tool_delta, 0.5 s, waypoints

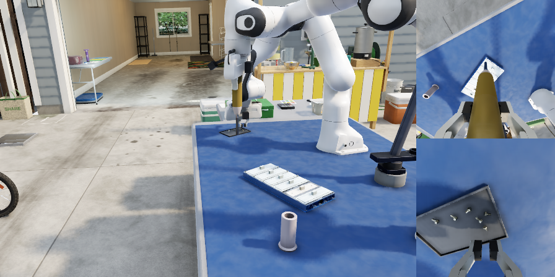R 176 521 1729, 0 100 0, 98 0 18, 10. L 97 203 1162, -1 100 1, 36 0 93, 35. Camera 1322, -1 33 95, 100 3 0

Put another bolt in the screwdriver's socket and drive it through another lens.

R495499497499500511503 L500500499500500500490
